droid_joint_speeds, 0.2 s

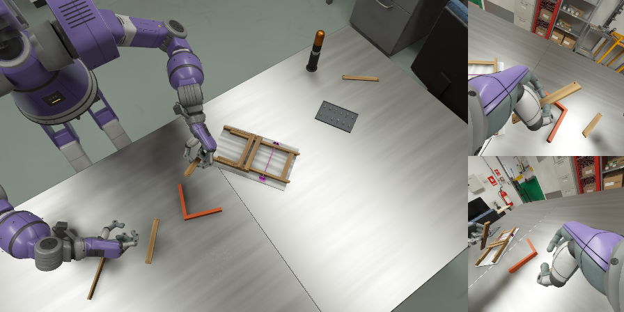R joints 49 25 -31 85 85 -58 9, 489 0 118, -39 74 -55, 90 44 -4, 15, tips 17 26 106, 17 68 108, 6 44 74, -10 40 66. L joints 1 50 11 124 51 -46 71, 436 265 152, 27 -71 -65, -85 -49 18, 6, tips 18 -32 107, 19 -61 107, 6 -45 63, -11 -44 56. Torso joints 454. Base. Camera 896 149 1100, -39 23 -89, 55 83 -3

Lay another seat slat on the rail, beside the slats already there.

[0.30, -0.15, -0.36, -0.17, -0.40, -0.10, -0.45, 0.84, 0.000, 0.000, 0.000, 0.000, 0.000, 0.000, 0.000, 0.000, 0.000, 0.000, 0.000, 0.000, -0.42, 0.04, 0.33, -0.08, -0.58, 0.03, -0.26, 1.00, 0.000, 0.000, 0.000, 0.000, 0.000, 0.000, 0.000, 0.000, 0.000, 0.000, 0.000, 0.000, 0.000, 0.000, 0.000, 0.00]
